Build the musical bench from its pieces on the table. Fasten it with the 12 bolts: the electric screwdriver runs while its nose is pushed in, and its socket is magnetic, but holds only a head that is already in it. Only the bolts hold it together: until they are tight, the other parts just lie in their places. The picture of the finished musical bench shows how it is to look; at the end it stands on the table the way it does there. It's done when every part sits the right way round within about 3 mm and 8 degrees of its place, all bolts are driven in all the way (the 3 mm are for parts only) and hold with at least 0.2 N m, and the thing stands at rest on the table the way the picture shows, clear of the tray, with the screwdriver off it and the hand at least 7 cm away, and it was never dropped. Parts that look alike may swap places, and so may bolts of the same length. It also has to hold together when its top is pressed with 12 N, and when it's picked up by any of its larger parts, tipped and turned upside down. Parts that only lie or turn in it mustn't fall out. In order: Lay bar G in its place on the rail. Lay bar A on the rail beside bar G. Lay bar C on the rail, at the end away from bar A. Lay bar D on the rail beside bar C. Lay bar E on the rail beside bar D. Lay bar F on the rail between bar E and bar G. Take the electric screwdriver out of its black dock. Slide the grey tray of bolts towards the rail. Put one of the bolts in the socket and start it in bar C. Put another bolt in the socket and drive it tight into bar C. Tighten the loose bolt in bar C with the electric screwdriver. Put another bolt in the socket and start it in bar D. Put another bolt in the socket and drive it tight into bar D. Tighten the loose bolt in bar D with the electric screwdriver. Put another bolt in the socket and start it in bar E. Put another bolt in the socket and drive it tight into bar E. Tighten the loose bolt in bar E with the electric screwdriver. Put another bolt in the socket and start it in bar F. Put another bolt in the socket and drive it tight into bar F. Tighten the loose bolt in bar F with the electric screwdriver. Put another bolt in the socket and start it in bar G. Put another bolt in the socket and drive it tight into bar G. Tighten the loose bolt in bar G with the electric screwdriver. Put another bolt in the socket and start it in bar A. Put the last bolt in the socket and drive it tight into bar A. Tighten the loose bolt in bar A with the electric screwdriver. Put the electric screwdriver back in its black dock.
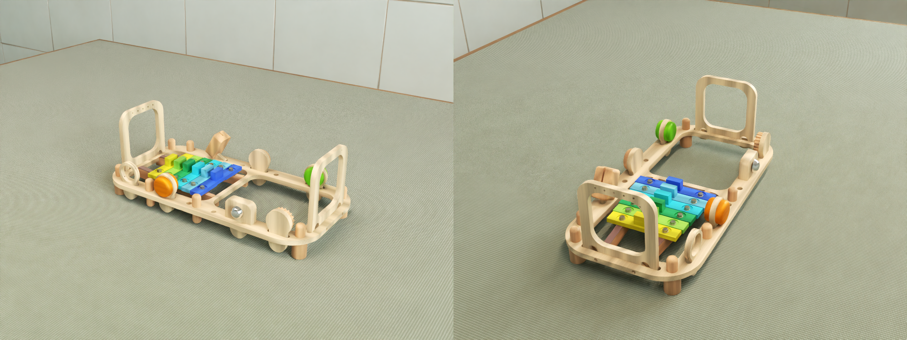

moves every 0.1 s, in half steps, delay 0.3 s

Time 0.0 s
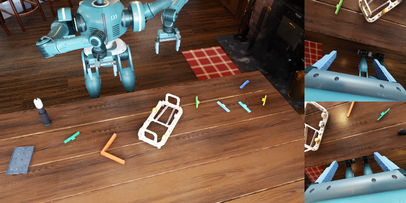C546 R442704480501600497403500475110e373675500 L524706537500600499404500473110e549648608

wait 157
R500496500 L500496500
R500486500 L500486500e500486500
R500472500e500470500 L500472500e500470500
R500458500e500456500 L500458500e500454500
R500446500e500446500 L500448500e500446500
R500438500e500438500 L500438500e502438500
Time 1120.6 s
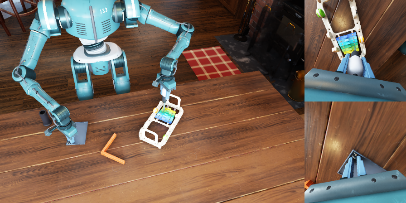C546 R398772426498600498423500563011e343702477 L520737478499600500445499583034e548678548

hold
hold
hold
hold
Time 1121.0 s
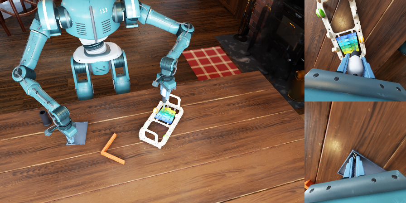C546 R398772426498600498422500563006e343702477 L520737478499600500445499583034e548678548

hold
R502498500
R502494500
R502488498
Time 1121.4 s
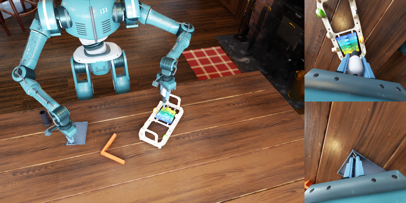C546 R398772426498600498423500563006e343702477 L520737478499600500445499583034e548678548

R502490498
hold
hold
hold
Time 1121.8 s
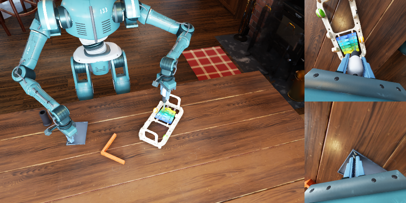C546 R399770426498600498423500563006e343702477 L520737478499600500445499583034e548678548

R500500500
hold
hold
hold
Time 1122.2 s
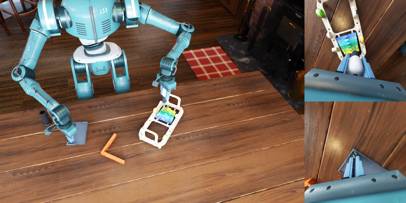C546 R399770426498600498423500563006e343702476 L520737478499600500445499583034e548678548

hold
hold
hold
hold
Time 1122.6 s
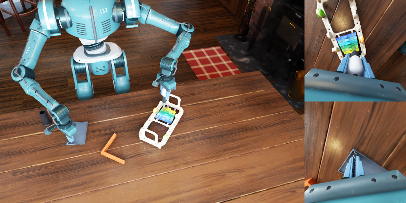C546 R399769426498600498423500563006e343702477 L520737478499600500445499583034e548678548

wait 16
R502500500
R503500504
R506502509
R509502517
R512502522
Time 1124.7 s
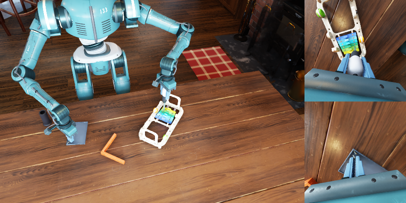C546 R399769427498600498423500563006e343702477 L520737478499600500445499583034e548678548

R510504522
R508508519
R507508513
R505508507
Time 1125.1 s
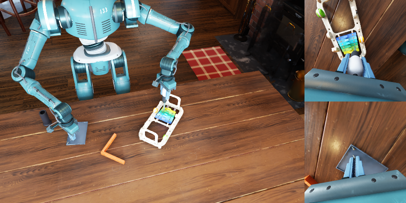C546 R401770430498600497422500563006e342702477 L520737478499600500445499583034e548678548

R502506502
R500506500500500500514
R500502500500500500504
hold
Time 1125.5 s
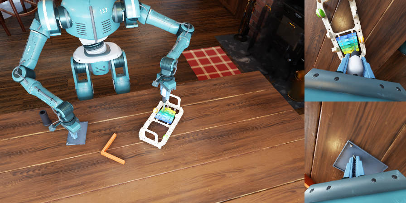C546 R402771433498600497422500563006e342703478 L520737478499600500445499583034e548678548

R502500498
R502498498
R500494498
R499486496500498500500
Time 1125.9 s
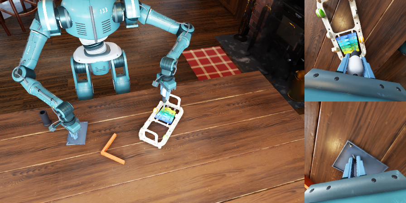C546 R401771433498600497422500563010e342704479 L520737478499600500445499583034e548678548

R499476494500492500500
R496472489500482500503
R492474479500470500503
R491486473500462502500
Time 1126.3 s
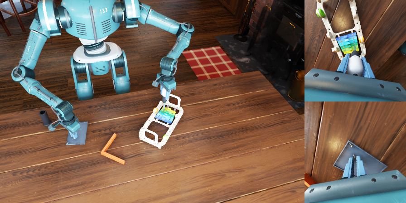C546 R401769432498600497422500562010e342703478 L520737478499600500445499583034e548678548

R489500474500458502496
R492510477500464500500
R493514485500478500500
R498512492500490500500
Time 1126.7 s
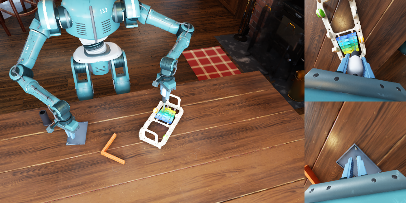C546 R400765428498600497410499543013e341700476 L520737478499600500445499583034e548678548

hold
hold
R500502500
hold
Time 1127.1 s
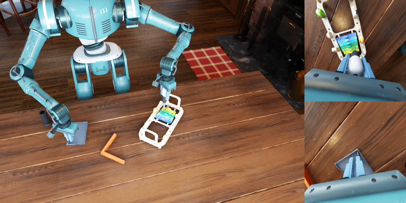C546 R399767426499600497404500529007e342699475 L520737478499600500445499583034e548678548

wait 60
R500500500500502500500
R502504502500512500500
R503508506500522500500
R504508509502518500500
R502508510
R502508508
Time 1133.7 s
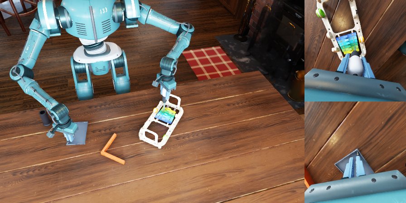C546 R399768426498600496406500533007e342700476 L520737478499600500445499583034e548678548

R501508506
R503510504
R502512502
R502512500
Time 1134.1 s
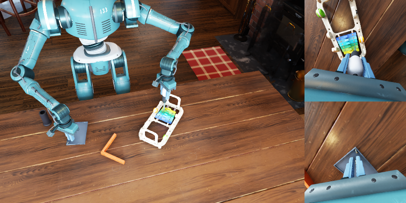C546 R399769428498600497409500540007e342701477 L520737478499600500445499583034e548678548

R500510500
R500510500e500496498
R500510500
R500500500e500504502
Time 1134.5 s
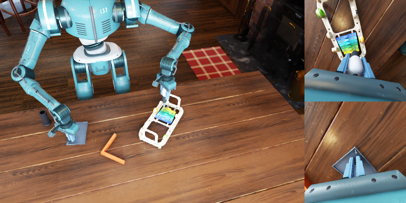C546 R399771429498600497409500540007e342702477 L520737478499600500445499583034e548678548

hold
hold
hold
hold
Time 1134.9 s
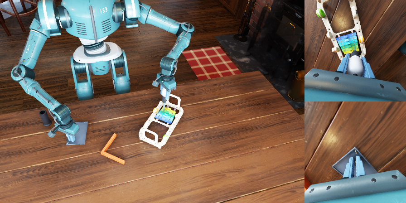C546 R399772429498600497408500540007e342702477 L520737478499600500445500583034e548678548

hold
R502502498500500500492
hold
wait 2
R500498500
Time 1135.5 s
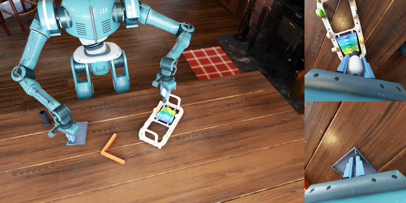C546 R399772429499600497408500540002e342702477 L520737478499600500445499583034e548678548

R500494500
R500490498
R500484498
R500486500
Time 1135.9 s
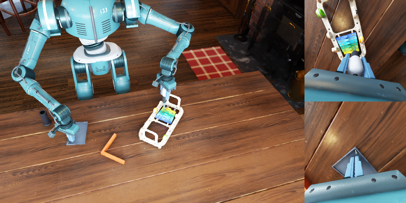C546 R399772429498600497408500540002e342702477 L520737478499600500445499583034e548678548

R500492500
hold
hold
hold
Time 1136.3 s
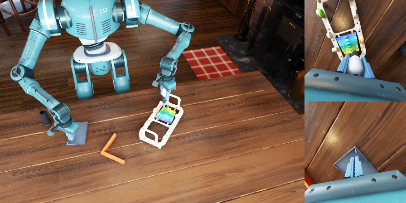C546 R399769429499600497408500540002e341701477 L520737478499600500445499583034e548678548

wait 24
L500510500
L500508500
L500504500
L500502500
L500500500
hold
